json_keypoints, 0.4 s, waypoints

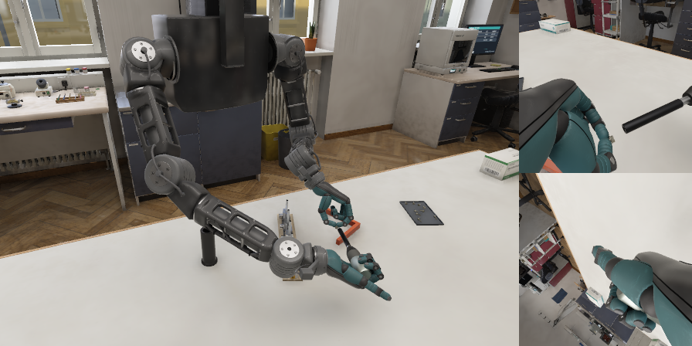R 685 56 182, 41 76 50, 37 37 -86, 0, tips 65 95 80, 22 38 73, 5 33 66, -11 37 71. L 480 118 108, 43 -29 -85, -60 -80 -3, 0, tips 18 -39 107, 19 -52 108, 7 -44 69, -10 -41 61. Base. Camera 997 -493 685, -74 49 -46, 55 84 1
{"right": {"points": [635.6, -35.2, 122.1, 681.5, 52.3, 190.9, 688.8, 59.7, 173.8], "thumb": [65.3, 95.3, 79.6], "index": [21.8, 38.3, 73.2], "middle": [4.7, 33.0, 66.1], "ring": [-11.4, 37.3, 71.5]}, "left": {"points": [428.2, 153.5, 210.4, 474.2, 110.3, 107.8, 486.2, 126.2, 108.5], "thumb": [17.7, -39.0, 106.7], "index": [19.2, -52.5, 108.0], "middle": [6.8, -43.6, 68.5], "ring": [-9.9, -40.8, 60.5]}, "base": [0.0, 0.0, 0.000]}

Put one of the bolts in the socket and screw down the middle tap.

{"right": {"points": [635.8, -35.0, 122.8, 682.0, 52.6, 191.3, 689.2, 59.9, 174.1], "thumb": [63.1, 96.4, 79.7], "index": [21.5, 39.7, 67.6], "middle": [4.8, 35.6, 61.0], "ring": [-11.4, 37.5, 66.8]}, "left": {"points": [432.1, 152.5, 213.0, 478.2, 109.3, 110.5, 490.4, 125.1, 111.3], "thumb": [17.7, -43.2, 104.9], "index": [19.2, -48.6, 106.1], "middle": [6.8, -44.1, 65.9], "ring": [-9.9, -41.8, 59.0]}}
